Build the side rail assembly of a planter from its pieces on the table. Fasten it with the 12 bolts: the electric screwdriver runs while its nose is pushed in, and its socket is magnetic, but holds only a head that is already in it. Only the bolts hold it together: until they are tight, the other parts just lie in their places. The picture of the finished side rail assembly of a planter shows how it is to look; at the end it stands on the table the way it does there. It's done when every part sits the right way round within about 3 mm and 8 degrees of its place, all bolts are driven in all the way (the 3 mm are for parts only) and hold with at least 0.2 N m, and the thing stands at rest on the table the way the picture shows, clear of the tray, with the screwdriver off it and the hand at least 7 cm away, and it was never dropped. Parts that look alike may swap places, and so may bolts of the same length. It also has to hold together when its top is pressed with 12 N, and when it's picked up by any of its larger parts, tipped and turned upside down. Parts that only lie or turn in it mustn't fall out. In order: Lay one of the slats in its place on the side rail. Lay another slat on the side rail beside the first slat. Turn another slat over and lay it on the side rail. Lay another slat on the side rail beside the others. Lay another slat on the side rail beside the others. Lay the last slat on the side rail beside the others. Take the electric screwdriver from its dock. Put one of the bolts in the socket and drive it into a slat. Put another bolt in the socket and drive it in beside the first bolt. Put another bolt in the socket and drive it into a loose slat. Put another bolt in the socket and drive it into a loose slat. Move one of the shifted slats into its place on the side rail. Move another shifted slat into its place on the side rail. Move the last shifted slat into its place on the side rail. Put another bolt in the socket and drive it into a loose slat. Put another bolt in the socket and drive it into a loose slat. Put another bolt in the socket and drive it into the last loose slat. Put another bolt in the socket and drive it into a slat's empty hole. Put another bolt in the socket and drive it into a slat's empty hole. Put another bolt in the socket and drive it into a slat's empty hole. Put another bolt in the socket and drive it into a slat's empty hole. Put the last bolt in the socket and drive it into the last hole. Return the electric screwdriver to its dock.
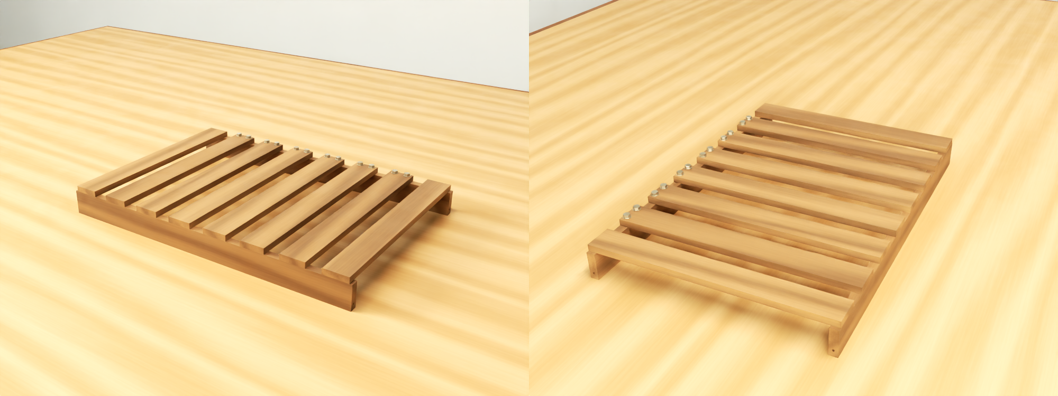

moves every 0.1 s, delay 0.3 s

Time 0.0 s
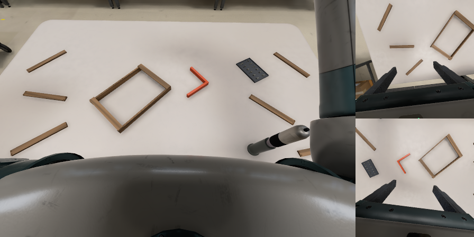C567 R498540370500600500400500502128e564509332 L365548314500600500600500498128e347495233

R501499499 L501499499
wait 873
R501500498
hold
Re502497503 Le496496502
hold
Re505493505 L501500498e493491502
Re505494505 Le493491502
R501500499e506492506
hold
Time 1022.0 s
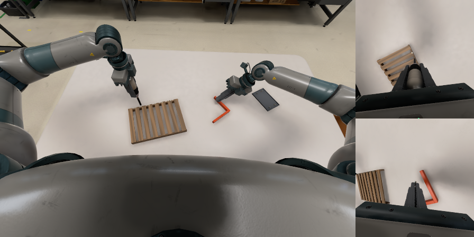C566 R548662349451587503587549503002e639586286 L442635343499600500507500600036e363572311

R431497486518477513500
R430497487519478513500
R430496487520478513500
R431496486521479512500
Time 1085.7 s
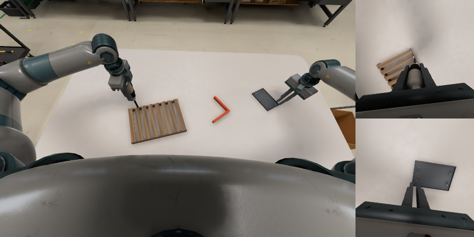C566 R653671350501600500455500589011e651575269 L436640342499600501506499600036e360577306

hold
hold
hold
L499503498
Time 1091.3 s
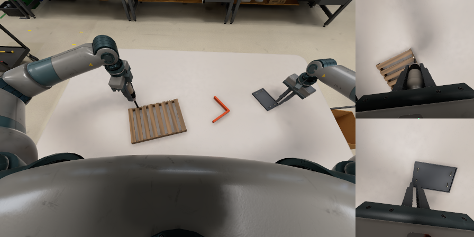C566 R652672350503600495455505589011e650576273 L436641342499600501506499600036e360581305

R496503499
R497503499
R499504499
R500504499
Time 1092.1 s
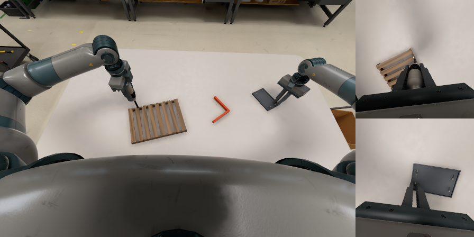C566 R650675350506599489455512588011e647579277 L436641342499600501506499600036e360581305

hold
R499499500500500499497
R499499500500500499504
hold
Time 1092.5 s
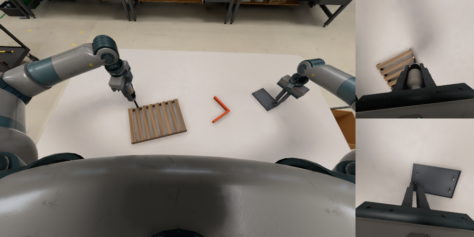C566 R650675350506599489455512588011e647579277 L436641342499600501506499600036e360581305

R500499499500500500500
R499499499
R497499501
R495499502
R494499503
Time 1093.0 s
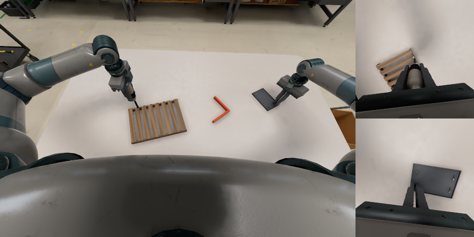C566 R650675350507599489455513588007e647579277 L436641342499600501506499600036e360581305

R496498501
hold
R499498499500500500514
R499498499500500500503
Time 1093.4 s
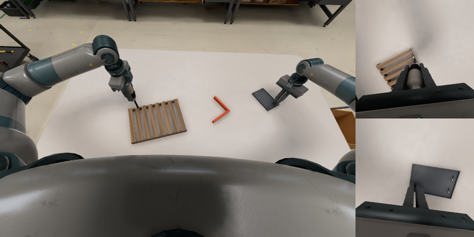C566 R649675350506599489455513588007e646579278 L436641342499600501506499600036e360581305

hold
hold
R499499500
R500499500502500501500
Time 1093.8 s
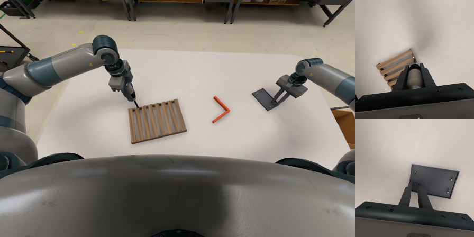C566 R649675351506599489455513588009e646579278 L436641342499600501506499600036e360581305

R501499501505500502500
R503499500508500504500
R503500500510500505500
R503501500508500504500
R501502501506500503500
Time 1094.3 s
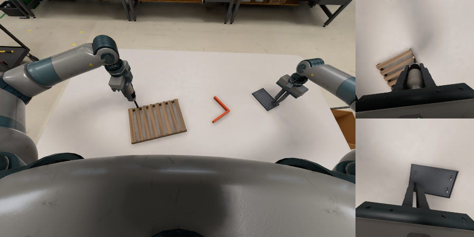C566 R649675351505600492455510589010e647579277 L436641342499600501506499600036e360581305

R500502501
R499501501501500501491
L499504498
hold
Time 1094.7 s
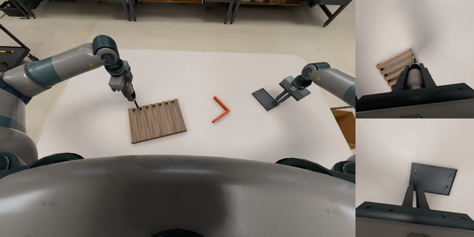C566 R650676351501600500455500589009e649578272 L436641342499600501506499600036e360581305

hold
hold
hold
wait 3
Re498509499
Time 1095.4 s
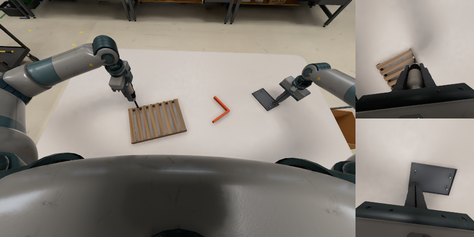C566 R650676352500600500455500589002e649578272 L436641342499600501506499600036e360581305

hold
hold
hold
hold
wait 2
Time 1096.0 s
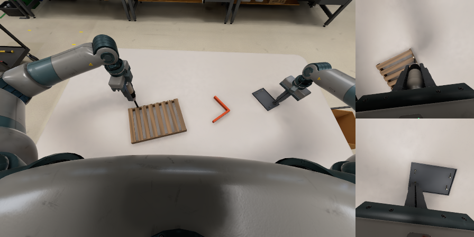C566 R650676352500600500455500589002e649579272 L436641342499600501506499600036e360581305

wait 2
R500499499500500499507
R499498499
R499497499
R499495499
R499491499
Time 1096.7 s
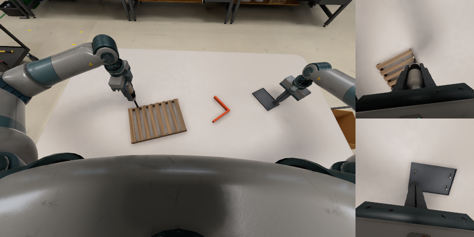C566 R650676352501600500455500589002e649579272 L436641342499600501506499600036e360581305

R498482498
R495473498
R480472497500501504500
R460476495500503507500
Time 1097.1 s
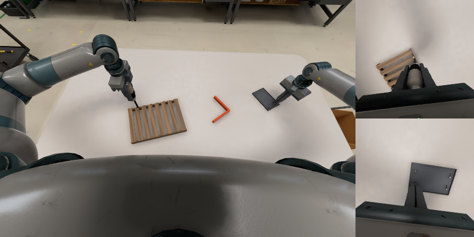C566 R650674351501600500455500589002e650578271 L436641342499600501506499600036e360581305

R442485495500505511500
R431491496500505512500
R427495495500505513500
R425497495500505513500
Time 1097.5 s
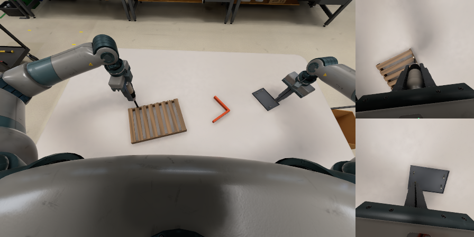C566 R643667351497600501456498590002e651576269 L436641342499600501506499600036e360581305

R425498494500505513500
R427498493499505513500
R428498492499505514500
R428498492499506514500
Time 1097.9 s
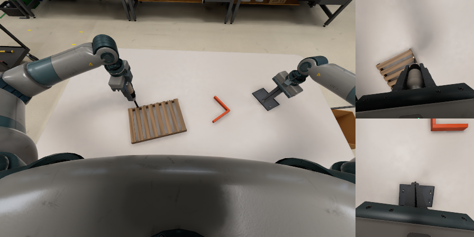C566 R624665350486599501461493592002e651577269 L436641342499600501506499600036e360581305

R426498492499506513500
R425498493499505513500
R426496495499505513500
R426496495498505513500
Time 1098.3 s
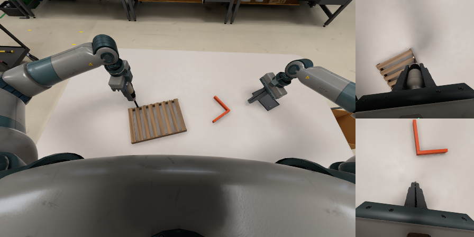C566 R601665348472596502468489594002e649581270 L436641342499600501506499600036e360581305

R427495496498505513500
R426495497498505513500
R426497495498505513500
R426499492498504513500
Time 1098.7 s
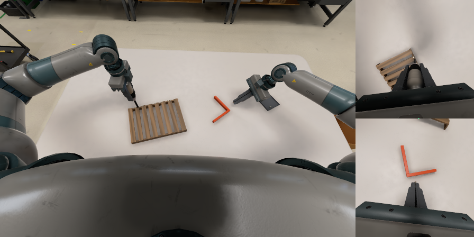C566 R578665346460592503475486596002e646587272 L436641342499600501506499600036e360581305

R426500491498504513500
R425500492498504513500e475526512
R425499493498505513500
R425498493498505513500
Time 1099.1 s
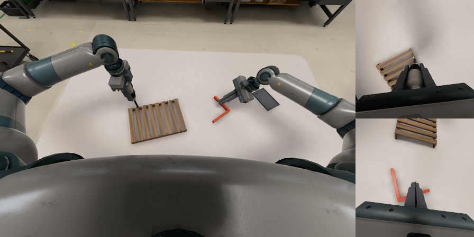C566 R552664345446584503483486598002e639596277 L437641342499600501506499600036e360581305

R427496493497504513500
R428495492497504513500
R428494493497504513500
R427495494497504513500
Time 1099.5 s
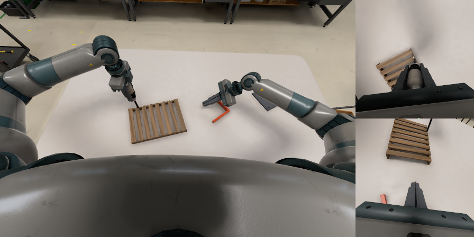C566 R531665343437577504489486598002e632603280 L437641342499600501506499600036e360581305

R427495495497504513500
R428494496497504513500
R429495497497504513500
R429497496497503513500
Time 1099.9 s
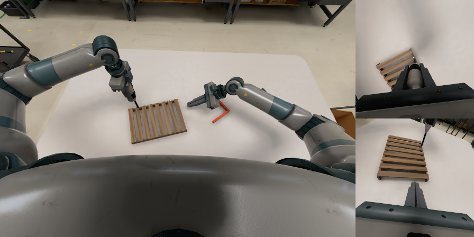C566 R509664341427568504495489599002e622613284 L437641342499600501506499600036e361582305

R429498495496503513500
R430498494496503513500
R429496494496503513500
R429496494497503512500
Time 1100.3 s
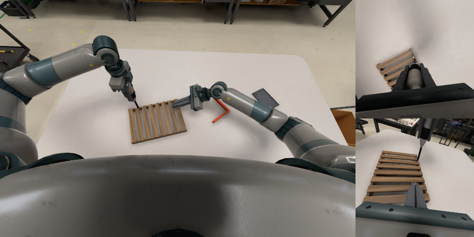C566 R486662340418557505500492600002e609622286 L437641342499600501506499600036e361582305

R432499496497503511500
R438506497497503510500
R452512498498502508500
R468517499
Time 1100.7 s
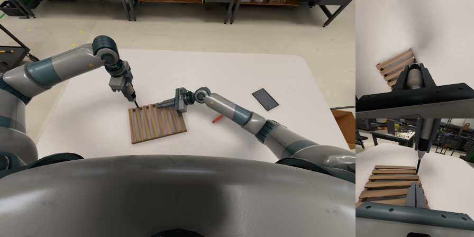C566 R463662339411545505503497600002e593631287 L437641342499600501506499600036e361582305

R484515499
R494511499
hold
hold
